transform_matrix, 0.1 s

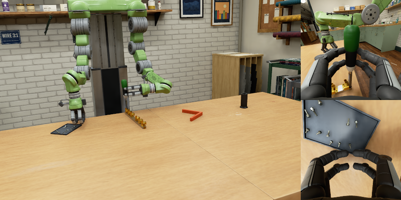R 511 -312 779, 2 5 -100, -96 28 -1, 8, tips 18 -12 131, 18 12 130, -18 12 131, -18 -12 130. L 383 -6 899, -19 -98 -4, -97 19 -13, 22, tips 18 19 145, 18 -19 145, -18 -19 145, -18 19 146. Base. Camera 1921 -415 1242, -91 34 -25, 36 93 -5
right matrix: -0.275 -0.961 0.023 0.511 -0.960 0.276 0.053 -0.312 -0.057 -0.007 -0.998 0.779; gripper: 0.008; thumb: 0.018 -0.012 0.131; index: 0.018 0.012 0.130; middle: -0.018 0.012 0.131; ring: -0.018 -0.012 0.130
left matrix: -0.136 -0.973 -0.189 0.383 -0.015 0.193 -0.981 -0.006 0.991 -0.130 -0.041 0.899; gripper: 0.022; thumb: 0.018 0.019 0.145; index: 0.018 -0.019 0.145; middle: -0.018 -0.019 0.145; ring: -0.018 0.019 0.146
base: 0.000 0.000 0.000

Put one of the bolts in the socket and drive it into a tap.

right matrix: -0.275 -0.961 0.022 0.512 -0.960 0.276 0.053 -0.312 -0.057 -0.007 -0.998 0.779; index: 0.018 0.012 0.131; ring: -0.018 -0.013 0.131
left matrix: -0.134 -0.973 -0.189 0.385 -0.015 0.193 -0.981 -0.007 0.991 -0.129 -0.041 0.899; gripper: 0.007; thumb: 0.018 -0.011 0.129; index: 0.017 0.025 0.116; middle: -0.018 0.024 0.117; ring: -0.018 -0.025 0.119
